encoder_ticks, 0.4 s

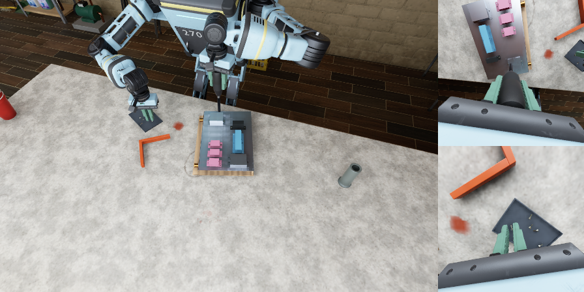R joints 91 30 -72 102 66 -97 46, 491 -121 39, 2 1 -100, 35 -94 0, 10. L joints 124 46 -76 120 -78 104 -111, 423 189 255, 1 0 -100, -12 -99 0, 37. Torso joints 384. Base. Camera 1093 458 857, -55 -23 -81, -34 94 -3
3079,2388,1225,3206,2799,949,2573,10,3458,2568,1184,3408,1160,3227,783,37,384,0,0,2048

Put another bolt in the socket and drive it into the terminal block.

3097,2390,1231,3218,2810,937,2581,10,3584,2463,1102,3257,1208,3203,742,27,373,0,0,2048
